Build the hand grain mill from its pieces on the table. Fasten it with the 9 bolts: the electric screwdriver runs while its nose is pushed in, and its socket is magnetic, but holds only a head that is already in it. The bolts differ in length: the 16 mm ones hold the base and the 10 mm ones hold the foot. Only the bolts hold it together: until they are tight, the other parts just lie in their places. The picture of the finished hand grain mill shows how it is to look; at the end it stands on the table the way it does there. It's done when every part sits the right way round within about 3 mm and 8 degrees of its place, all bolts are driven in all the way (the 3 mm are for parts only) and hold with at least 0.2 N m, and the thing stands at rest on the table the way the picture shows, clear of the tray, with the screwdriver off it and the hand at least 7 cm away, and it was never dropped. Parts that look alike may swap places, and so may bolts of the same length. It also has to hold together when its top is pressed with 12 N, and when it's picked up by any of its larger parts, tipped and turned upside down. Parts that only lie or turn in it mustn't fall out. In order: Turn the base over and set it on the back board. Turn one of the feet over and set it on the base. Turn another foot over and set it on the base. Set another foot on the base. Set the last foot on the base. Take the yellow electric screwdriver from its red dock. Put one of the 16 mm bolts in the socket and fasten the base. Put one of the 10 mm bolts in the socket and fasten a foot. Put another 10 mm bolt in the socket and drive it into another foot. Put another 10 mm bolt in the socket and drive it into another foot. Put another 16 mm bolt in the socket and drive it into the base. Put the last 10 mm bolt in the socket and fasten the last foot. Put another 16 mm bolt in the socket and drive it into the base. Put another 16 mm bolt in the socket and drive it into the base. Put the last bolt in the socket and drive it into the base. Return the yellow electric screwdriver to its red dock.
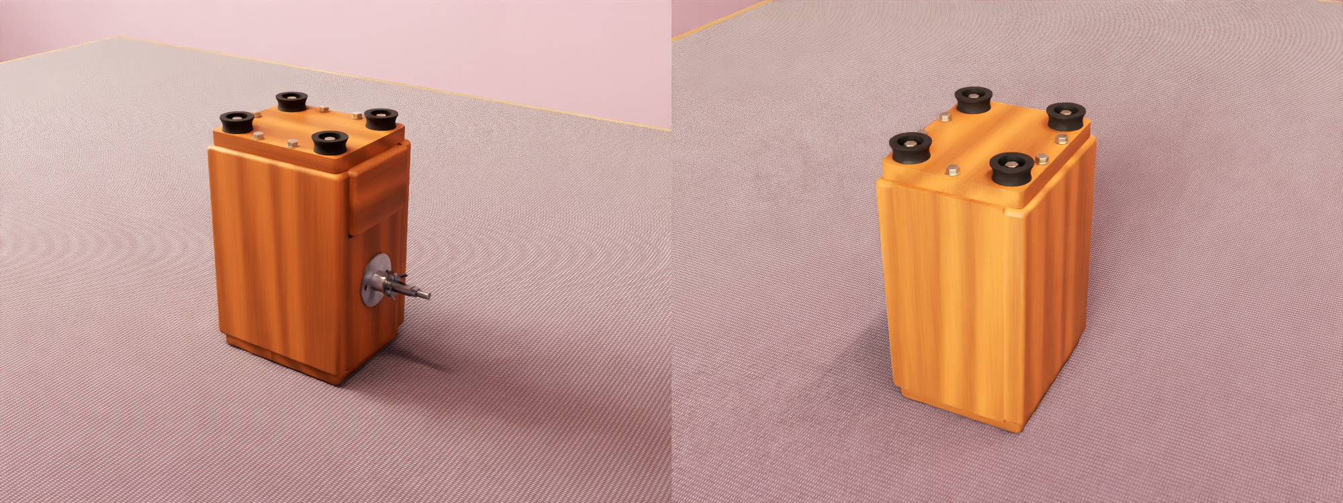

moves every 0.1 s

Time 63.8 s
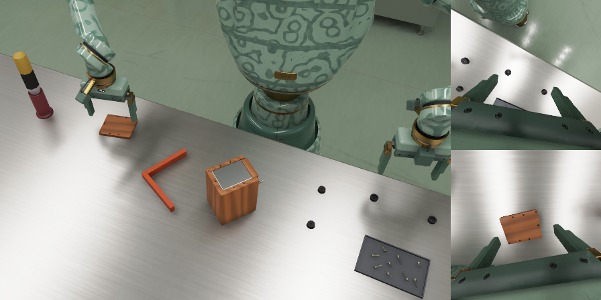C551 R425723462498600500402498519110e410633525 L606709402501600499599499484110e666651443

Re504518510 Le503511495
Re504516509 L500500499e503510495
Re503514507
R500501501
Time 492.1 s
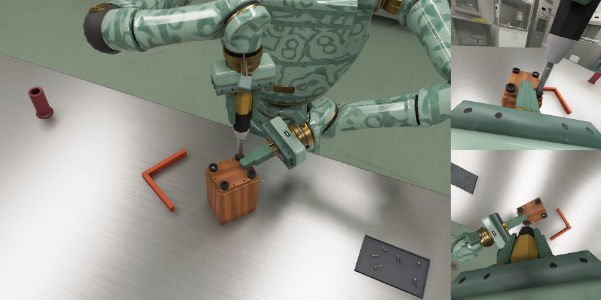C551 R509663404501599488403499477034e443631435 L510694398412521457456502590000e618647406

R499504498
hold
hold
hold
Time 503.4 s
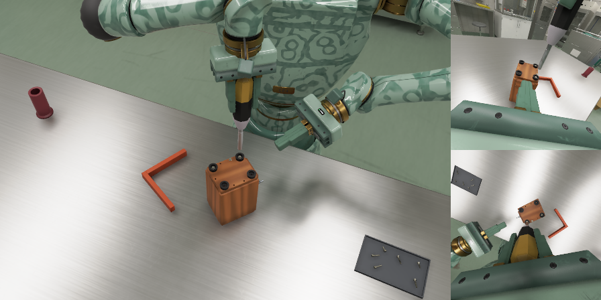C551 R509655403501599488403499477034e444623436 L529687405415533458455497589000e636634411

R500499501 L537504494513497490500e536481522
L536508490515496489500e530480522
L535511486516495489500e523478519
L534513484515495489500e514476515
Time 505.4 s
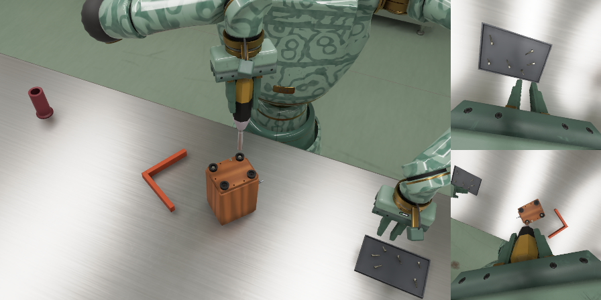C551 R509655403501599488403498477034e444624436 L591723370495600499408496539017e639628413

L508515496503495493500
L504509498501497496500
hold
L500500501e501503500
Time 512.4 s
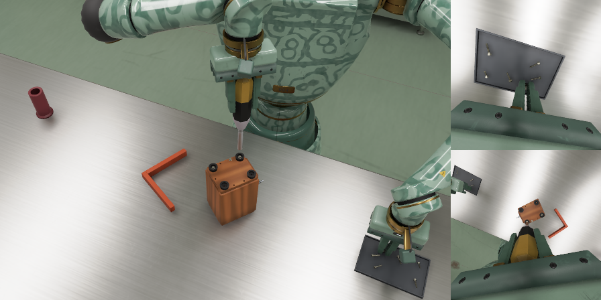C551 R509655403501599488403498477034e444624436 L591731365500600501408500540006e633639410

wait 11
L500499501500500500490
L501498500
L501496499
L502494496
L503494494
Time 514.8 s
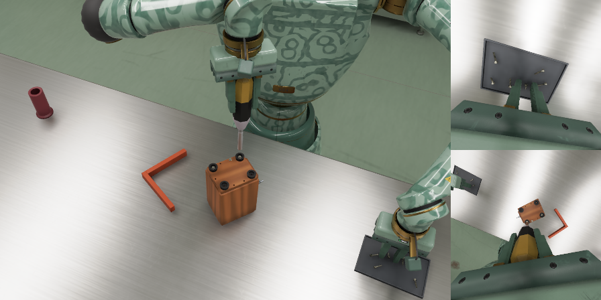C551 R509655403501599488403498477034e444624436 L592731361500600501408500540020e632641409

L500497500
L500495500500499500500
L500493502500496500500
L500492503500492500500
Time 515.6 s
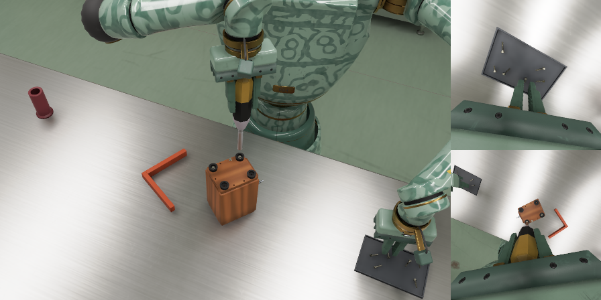C551 R509655403501599488403499477034e444624435 L592728364500600501401500517011e634638410

L499497506500482500500
L499496505500483500500
L499497505500486500500
L500498503500490500500
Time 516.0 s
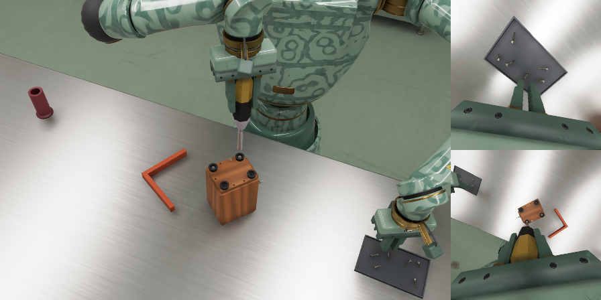C551 R509655403501599488403498477034e444624435 L591726366500600500400500493011e635636410

L500499502500495500500
hold
hold
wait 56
L500499501500500500503
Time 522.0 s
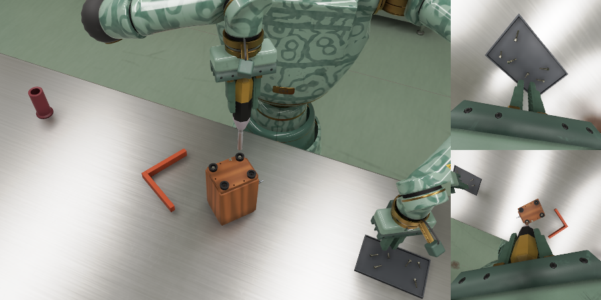C551 R509655403501599488403498477034e444624435 L591726366500600501401500488011e636636410

hold
hold
L501500500500501500496
L501500499500504500500
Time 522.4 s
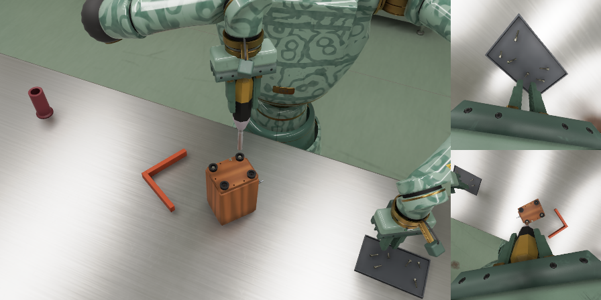C551 R509655403501599488403498477034e444624435 L591726366500600501401500489010e636636410

L502500498500508500500
L503500498500512500500
L503502497500515500500
L502504497499517500500
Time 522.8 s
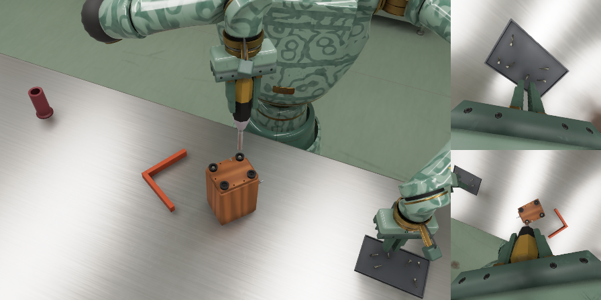C551 R509655403501599488403498477034e444624435 L593727365500600501400500505010e636638411

L501505499499516500500
L501505500500513500500
L500505501500509500500
L500505501e497501499
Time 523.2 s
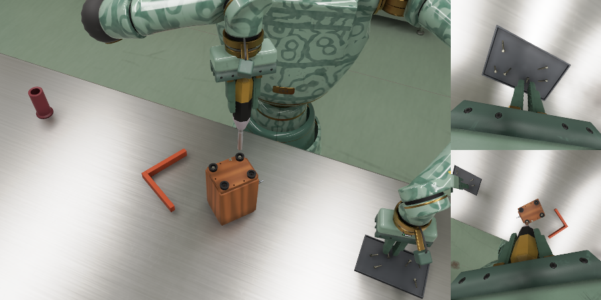C551 R509655403501599488403498477034e444624435 L593729364500600501403500524010e636640411

L500504500500502500500
L500504500
L500504501
L500502500
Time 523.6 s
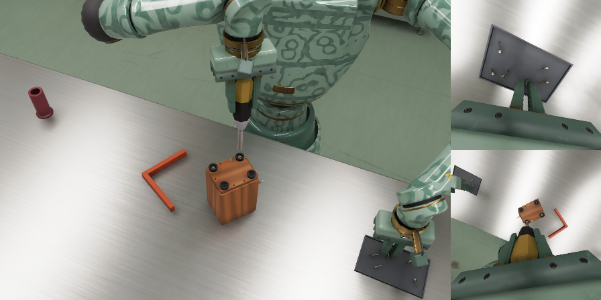C551 R509655403501599488403499477034e444624435 L593732364500600501403500526010e635641410

hold
hold
L500500501499500500497
hold
L501500501500500500497
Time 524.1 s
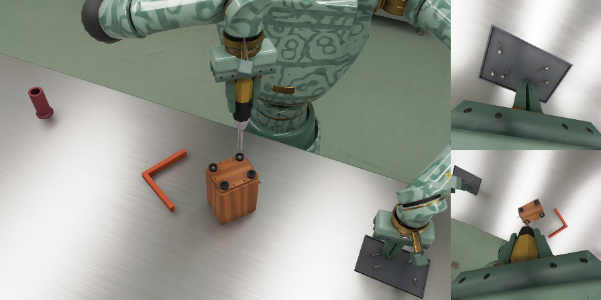C551 R509655403501599488403498477034e444624435 L593732364500600500403500526003e635641410

hold
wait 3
L500501500500500500504
hold
hold
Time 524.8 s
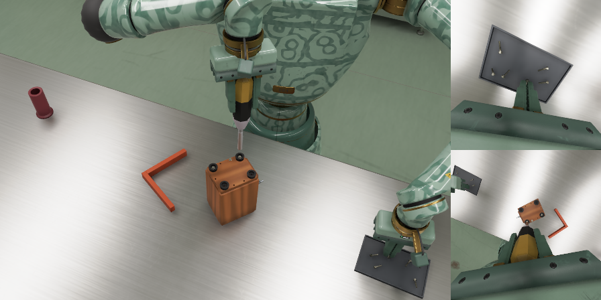C551 R509655403501599488403498477034e444624435 L593732364500600500403500526002e635641410

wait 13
L500500501500500500490
L500498501
L500494499
L498486496498502503500
L495479493496504506500
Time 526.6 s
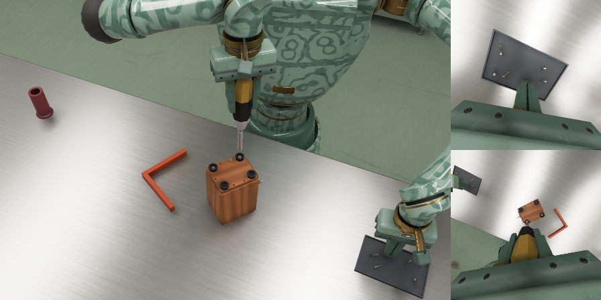C551 R509655403501599488403499477034e444624435 L592728363497600499404498527002e636640411

L490472490495506509500
L485468489494508511500
L480466492492510513500
L477466497490510514500e516491509
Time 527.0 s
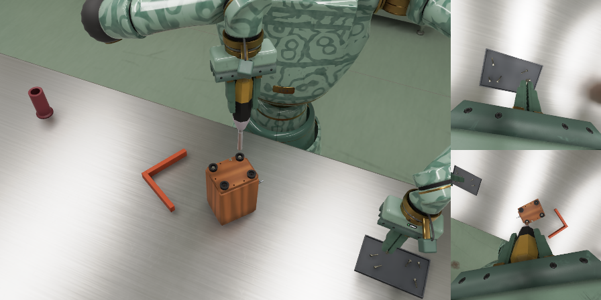C551 R509655403501599488403499477034e444624435 L586715359481598491409486540002e642637414

L473468503490510514500
L469472509490510513500
L467476515489510513500
L466479519488510513500
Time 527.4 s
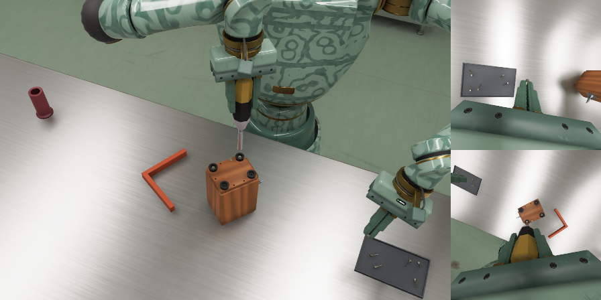C551 R509655403501599488403499477034e444624435 L573704363461590480420477555002e648635417

L467482522488510513500
R501498501 L467484524488509513500
R504498501 L466487526487509513500e509506507
R508497501 L466489527486508513500
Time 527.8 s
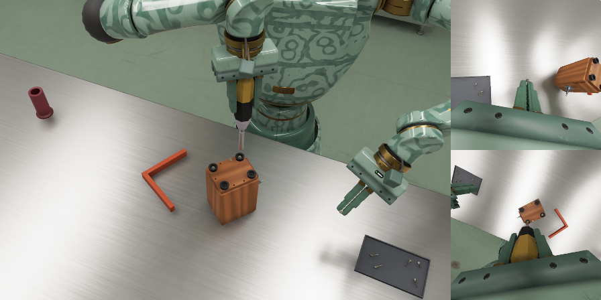C551 R510655403501599488403499477034e444624435 L559698373443577471432475569002e652637421

R514496501 L467491528486508512500
R519495500 L468492529486508512500
R525495500 L468493530485507512500
R526497501 L469494530485506512500
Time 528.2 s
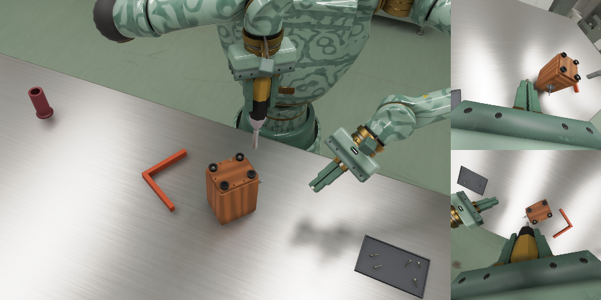C551 R519653403501599488403498477034e451622432 L545695385428559464444480580002e654646422

R524499501 L470495530484506511500
R519501500 L469497531484506511500
R512502500 L470499530483505511500
R506502501 L472500528484504511500
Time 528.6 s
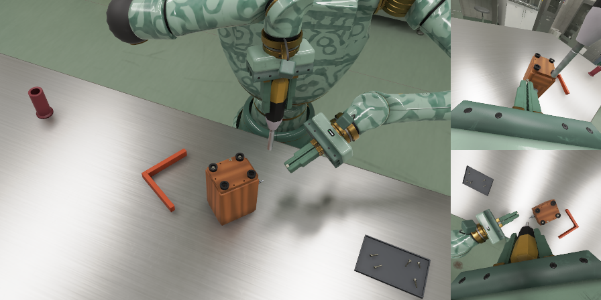C551 R526655403501599488403498477034e457621430 L533694397417538460453491588002e651664425

L476500526485503510500
L480501522488502508500
L487501516491501505500
L492501509495500503500
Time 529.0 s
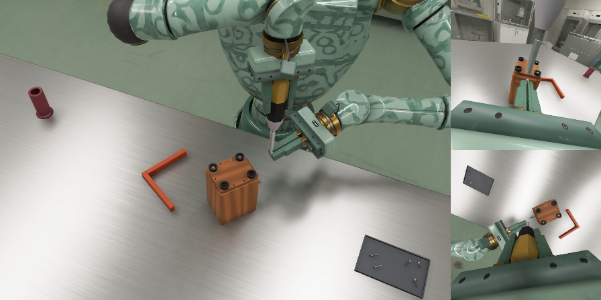C551 R526655403501599488403499477034e458621429 L526695405413524457456500590002e646679430

hold
R501498501 L499501501499500501500
hold
hold
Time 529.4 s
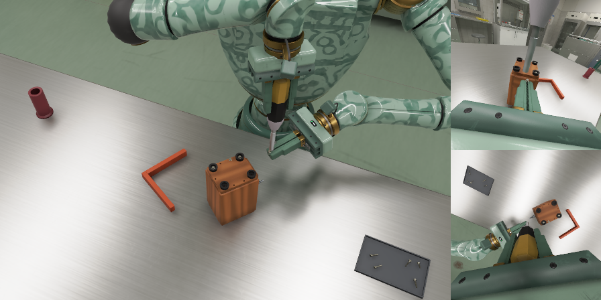C551 R526655403501599488403499477034e458621429 L525695406412522457456501590002e646681432

hold
hold
L500499501
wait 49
R499500504
R499501506
R500504506e498508499
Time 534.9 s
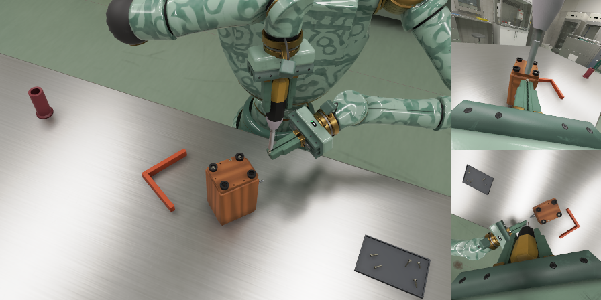C551 R526656404501599488403499477034e457621430 L525695406412522457456501590002e646681432

R500506505
R500506503
R500504502
R500503501
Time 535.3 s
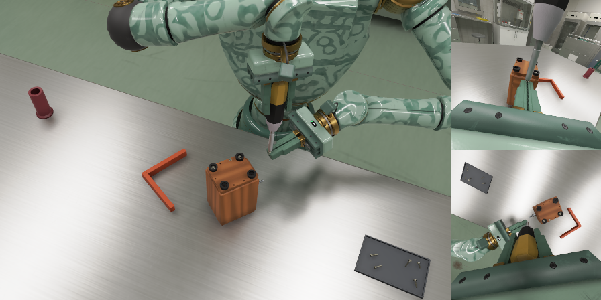C551 R526658405501599488403499477034e457624429 L525695406412522457456501590002e646681432

R500504501
R500505501
R500505501
R500505500 L499496500498500503500
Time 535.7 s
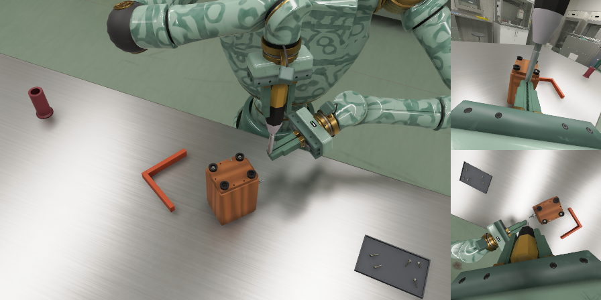C551 R526660405501599488403498477034e457625429 L525695406413523457456501590001e646681432

L499496499496500507500
R500503501 L498496499494500511500
L498496500493500513500
L499497501494500512500
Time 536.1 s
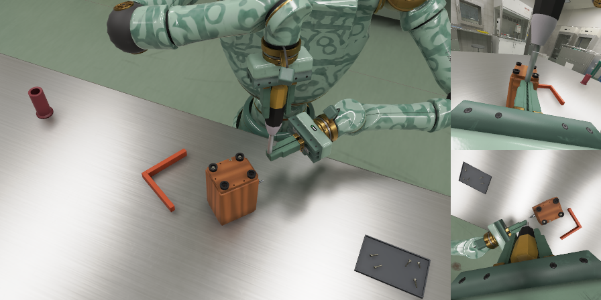C551 R526660405501599487403498477034e457626429 L525695405410507456456501590002e645688439

L499498501496500508500
R500500501500500499500
R500498501 L500498500499500502500
R500497501
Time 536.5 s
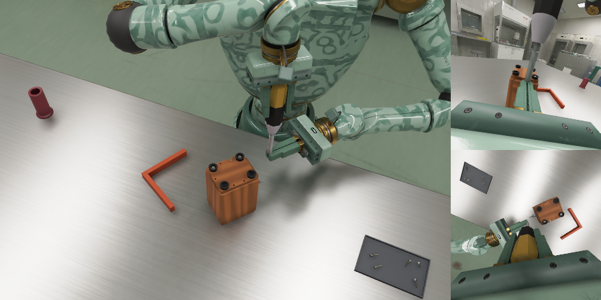C551 R526660405502599487403499476034e456626429 L525695405410501456456501590001e645694445

R501497501 L500498501
R500497501
R500498501
hold
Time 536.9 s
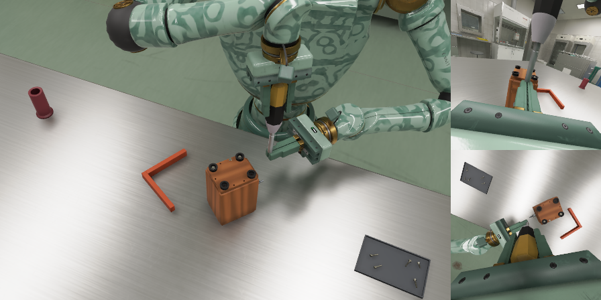C551 R526659405502599487403499477034e457625429 L525695405410501456456501590001e645694445

hold
hold
hold
hold
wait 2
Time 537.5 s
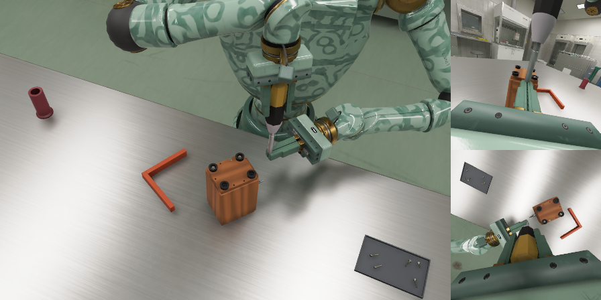C551 R526659405502599487403499477034e457625429 L525695405410501456456501590001e645694446

hold
hold
hold
hold
